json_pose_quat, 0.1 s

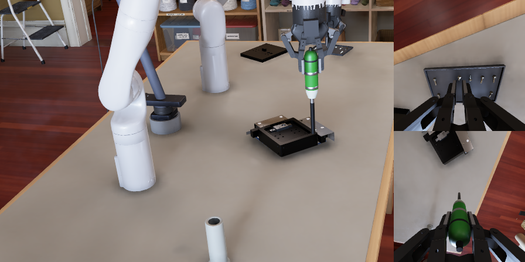R 529 -250 332, 0 0 -100, 96 26 0, 31. L 396 766 35, -4 -12 -99, 94 -34 0, 10. Camera 810 -1582 851, -36 82 -44, 93 35 -12
{"right": {"position": [0.529, -0.250, 0.332], "rotation": [0.001, 0.607, 0.795, 0.000], "gripper": 0.031}, "left": {"position": [0.396, 0.766, 0.035], "rotation": [0.036, 0.818, 0.572, -0.050], "gripper": 0.010}}

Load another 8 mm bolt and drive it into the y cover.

{"right": {"position": [0.529, -0.250, 0.333], "gripper": 0.000}, "left": {"position": [0.396, 0.765, 0.032]}}
